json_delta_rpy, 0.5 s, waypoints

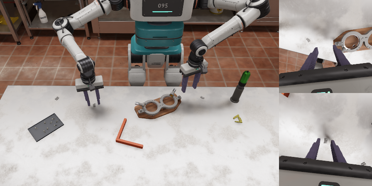R 446 -362 28, 0 0 -100, 19 -98 0, 40. L 404 142 87, 0 0 -100, 40 -92 0, 57. Base. Camera 1245 -138 984, -67 2 -74, 2 100 0

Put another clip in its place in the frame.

{"right": {"position": {"x": 0.0, "y": 0.0, "z": -16.0}, "rotation": {"roll": -0.2, "pitch": 0.1, "yaw": 0.7}}, "left": {"position": {"x": 1.0, "y": 0.1, "z": -0.6}}, "base": {"forward": -0.1, "left": 0.0, "turn_left": 0.0}}
